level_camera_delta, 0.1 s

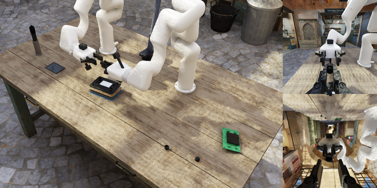R -248 888 1322, 77 0 -64, 64 -1 77, 39. L -189 888 1270, -77 0 64, 64 0 77, 14. Camera 1878, 0 65 76, 100 0 0

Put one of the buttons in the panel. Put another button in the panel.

R503500497 L500500500500500500495
